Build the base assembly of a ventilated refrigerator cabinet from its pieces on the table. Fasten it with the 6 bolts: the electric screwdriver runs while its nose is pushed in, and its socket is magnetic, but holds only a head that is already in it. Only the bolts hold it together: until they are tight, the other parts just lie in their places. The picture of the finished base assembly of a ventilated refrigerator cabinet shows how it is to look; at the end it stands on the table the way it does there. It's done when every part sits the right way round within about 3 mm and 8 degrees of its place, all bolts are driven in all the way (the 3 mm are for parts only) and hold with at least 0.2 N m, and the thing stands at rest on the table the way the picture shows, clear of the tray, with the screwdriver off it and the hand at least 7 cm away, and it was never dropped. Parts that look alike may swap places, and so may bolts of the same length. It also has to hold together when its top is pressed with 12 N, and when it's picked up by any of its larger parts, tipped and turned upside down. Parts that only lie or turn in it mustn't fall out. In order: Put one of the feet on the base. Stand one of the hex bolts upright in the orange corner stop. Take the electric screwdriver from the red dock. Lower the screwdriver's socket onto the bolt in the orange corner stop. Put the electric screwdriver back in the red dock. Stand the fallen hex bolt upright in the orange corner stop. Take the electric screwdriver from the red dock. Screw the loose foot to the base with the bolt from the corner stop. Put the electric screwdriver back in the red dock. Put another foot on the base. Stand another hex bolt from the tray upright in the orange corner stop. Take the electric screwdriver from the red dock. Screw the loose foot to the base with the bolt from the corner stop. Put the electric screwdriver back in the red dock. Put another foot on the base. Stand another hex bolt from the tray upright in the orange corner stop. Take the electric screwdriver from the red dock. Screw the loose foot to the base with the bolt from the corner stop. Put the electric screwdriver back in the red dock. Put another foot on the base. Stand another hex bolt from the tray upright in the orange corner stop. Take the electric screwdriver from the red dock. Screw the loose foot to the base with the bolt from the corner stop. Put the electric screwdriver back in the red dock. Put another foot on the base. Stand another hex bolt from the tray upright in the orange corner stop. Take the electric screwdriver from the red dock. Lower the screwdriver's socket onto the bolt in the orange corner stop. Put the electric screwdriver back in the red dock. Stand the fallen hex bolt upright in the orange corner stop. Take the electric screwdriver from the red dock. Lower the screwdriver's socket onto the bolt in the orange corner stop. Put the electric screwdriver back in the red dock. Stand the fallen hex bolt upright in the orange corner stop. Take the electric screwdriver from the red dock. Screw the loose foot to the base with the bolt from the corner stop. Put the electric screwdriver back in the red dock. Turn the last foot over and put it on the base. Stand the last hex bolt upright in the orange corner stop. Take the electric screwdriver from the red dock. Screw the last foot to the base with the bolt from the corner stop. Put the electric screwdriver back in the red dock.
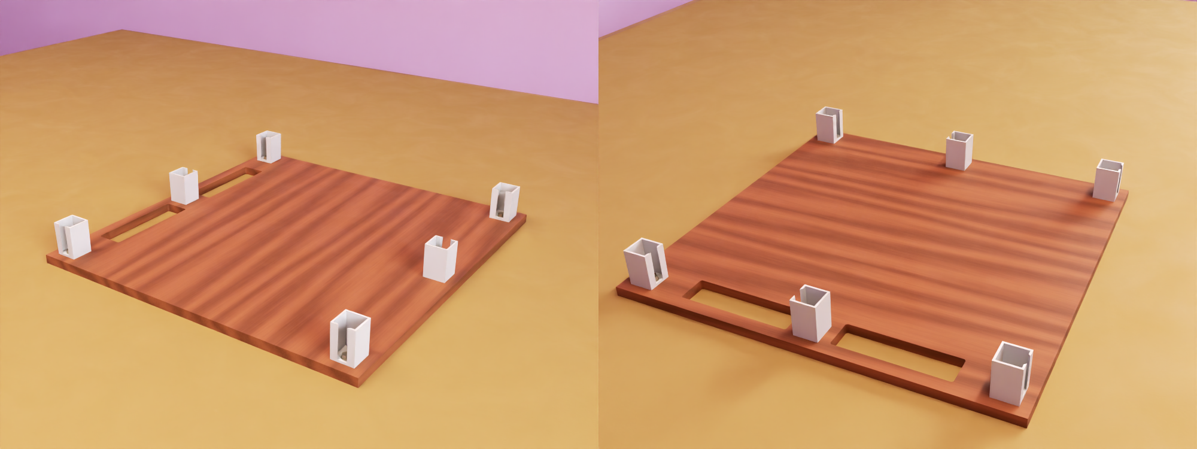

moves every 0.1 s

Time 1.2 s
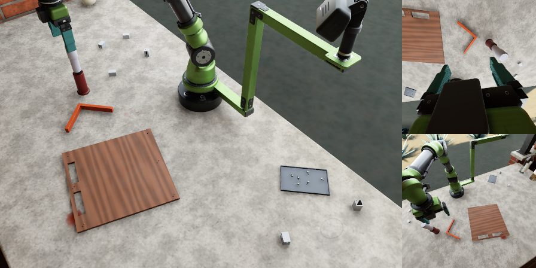C547 R393665498499600500439499579094e468616514

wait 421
R500500500500500500460
R503501496500499500460
R507503491500498500460
R513506482500497500500
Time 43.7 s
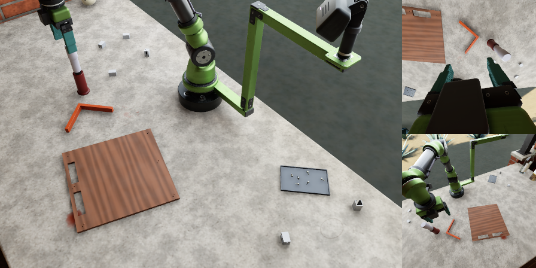C547 R395666495499600500437499578074e470615514

R519507474500495500460
R526509467500493501471
R531511462500493501500
R533512461499493500500
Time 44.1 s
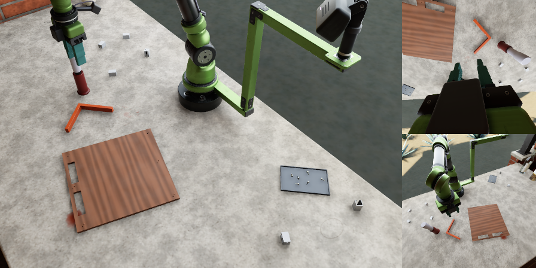C547 R407670480498600500430499571038e477613513

R534512461499492500500
R535513461498492500500
R535513461498492500500
R536513462498493501500
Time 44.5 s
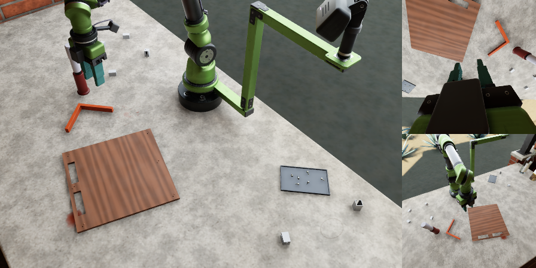C547 R422676463498600498422500562038e483612513

R537512462497493501500
R537512463496493500500
R538513464496492500500
R538513464496492501500
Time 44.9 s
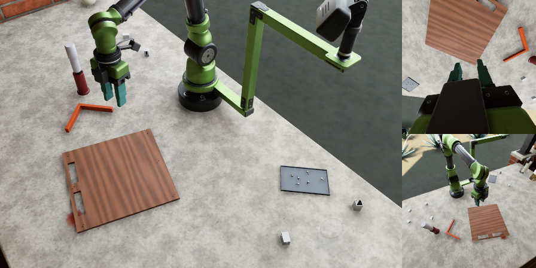C547 R438682447497600492415502553038e487611512

R538513464496493501500
R539514465496493501500
R539515466496493501500
R540515467495493501500
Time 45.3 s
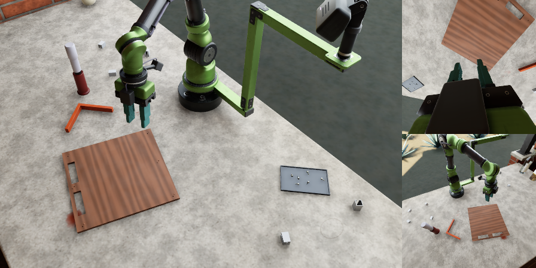C547 R456688432496599486410503544038e488611509

R541515467494493501500
R541515467494493502500
R542515468494493502500
R542516469494493501500
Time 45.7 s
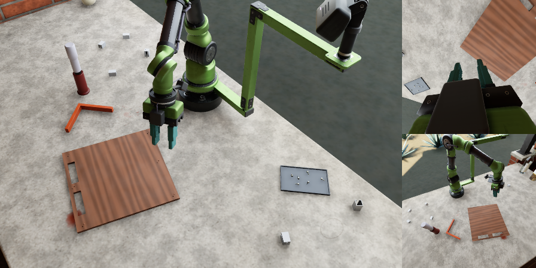C547 R474694418496597477406504533038e488612504

R542516470494493501500
R543516470494493501500
R543516471494493502500
R543517472494493502500
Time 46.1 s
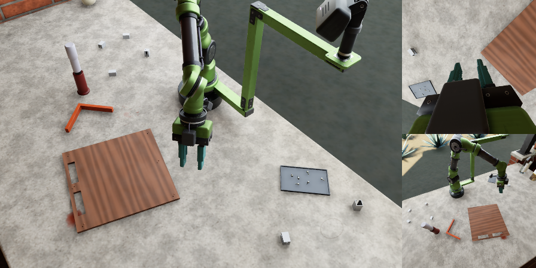C547 R493702405497595469403504523038e488615495

R543517473493493501500
R544518474493493501500
R544519475494493502500
R544519477494494502500
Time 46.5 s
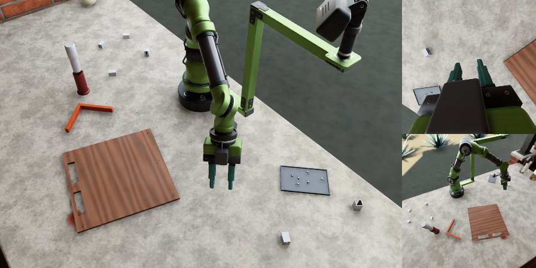C547 R513710394499592460401504512038e492620484

R544518478493494501500
R544519478493493501500
R545520477494493502500e520519475
R546520479494493502500e517522474
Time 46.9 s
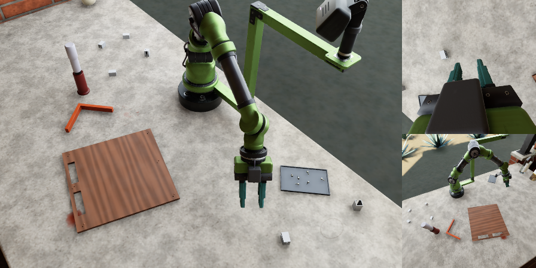C547 R533718384501588452400502502038e500627473

R545520480493493501500e514523475
R543520482493494501500e513525476
R539520484494494501500e511527477
R530519486496495501500e508526480
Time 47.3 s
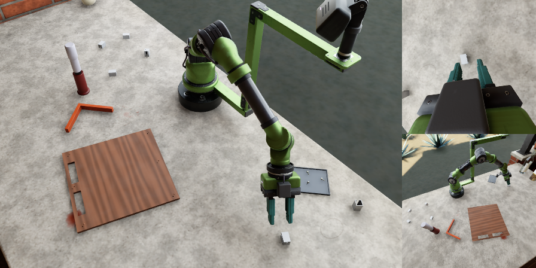C547 R552727378505583445400501492038e506638462

R520518489497497501500e506522484
R510514492
R504509496e499510493
R500505498
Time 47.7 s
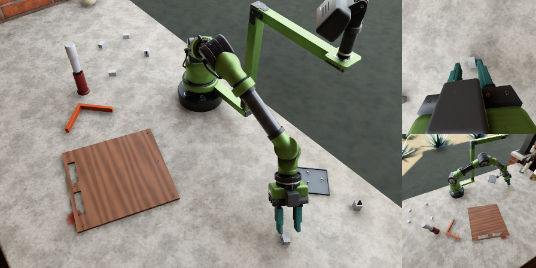C547 R556733375506582443400500490038e508646457

hold
hold
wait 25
R499502499
R499505498e496505496
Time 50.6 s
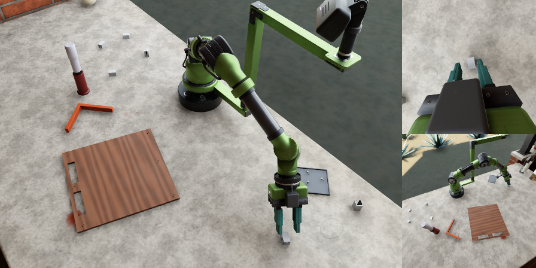C547 R556733374506582443400500490038e508646456

R498508497
R498510497e496509494
R499511497
R499510497e497509495
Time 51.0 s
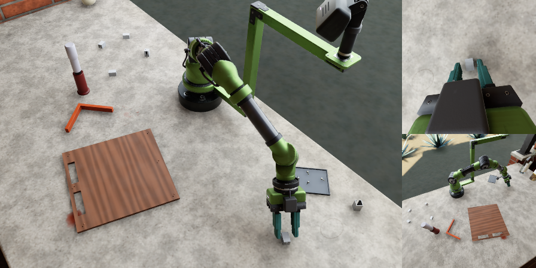C547 R555737373506582443400500491038e506650454

R499506498
R500503498e496505497
hold
hold
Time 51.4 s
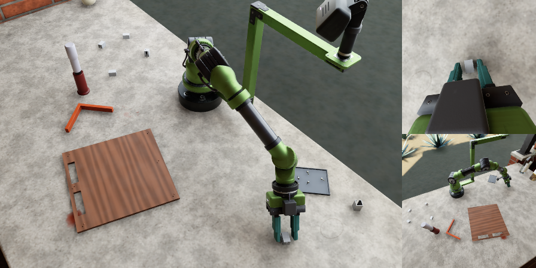C547 R555739372506582443400500490038e505652453

R500500500500500500462
hold
hold
hold
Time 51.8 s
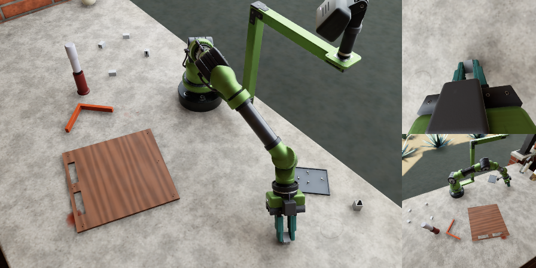C547 R555739372506582443400500490019e505652453

hold
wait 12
R500498501
R499495501
R494490503502502499500
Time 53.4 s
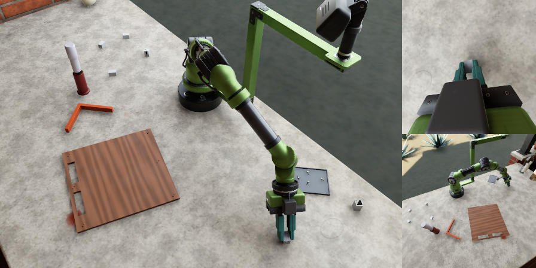C547 R555738373506582443400500491018e505651453

R488485506505504498500
R478482511509506497500
R468483516513509496500
R461484521516512494500
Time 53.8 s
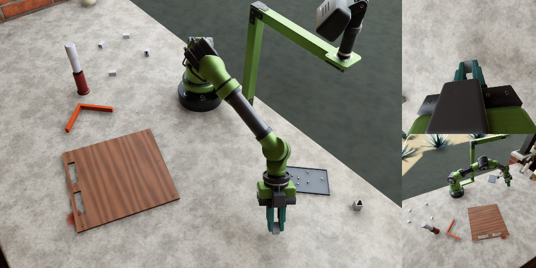C547 R545731377504588453400505500018e496646456

R458486525518513493500
R456488526519514492500e463493510
R455490528520515492500
R455493530520515491500
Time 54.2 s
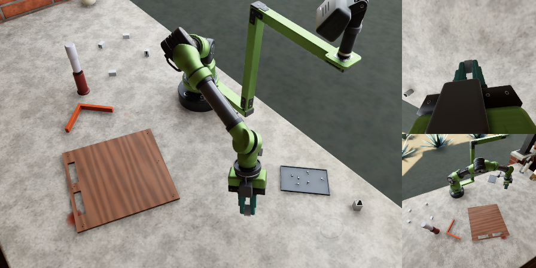C547 R526726388508597478404513524018e481642461

R456495531520515490500
R457497531520515489500e465502513
R458498531519515489500
R459499532519515489500
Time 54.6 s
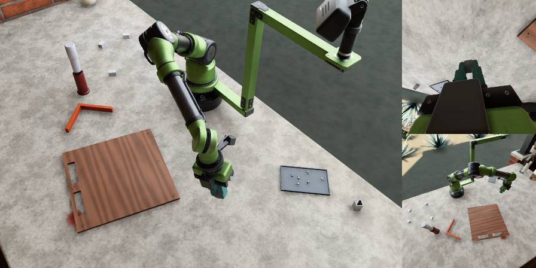C547 R508724401521598502414517548018e466641467

R459499534519515488500e467506517
R459499534518515488500
R459499534518515488500
R460501534517514487500
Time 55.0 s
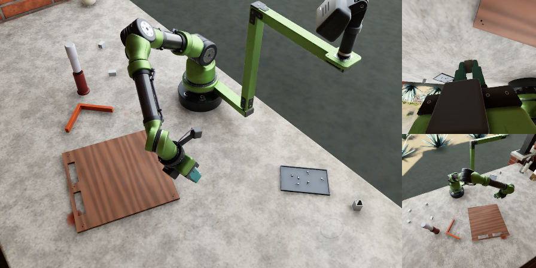C547 R490723416541589521431515571018e453643475

R461502533516514487500e470513520
R463505533516514487500
R464507533516514487500
R467510531514512488500
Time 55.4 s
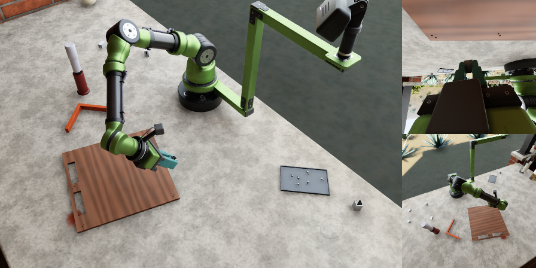C547 R473725431563573529451508587018e441649484

R471513527512510489500
R477515521510508492500
R484516514507505495500
R491514508503502497500
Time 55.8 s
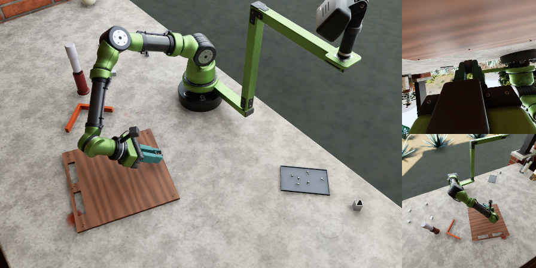C547 R463732440575559530462501593018e434657487

R497511503501501499500
R500506500
R500502500
hold
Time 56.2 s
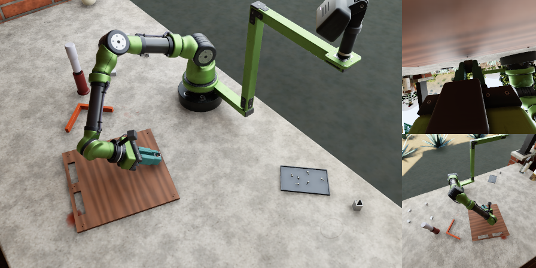C547 R462735441576558530463500593018e433659487

R500500500
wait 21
R500501500e498503502
R500502500
R500503501
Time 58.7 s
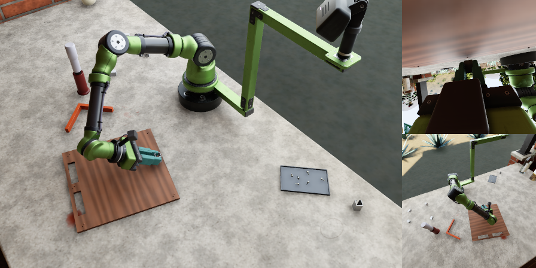C547 R462735441576558530463500593018e432660488

R500504501
R500504501
R500504500
hold
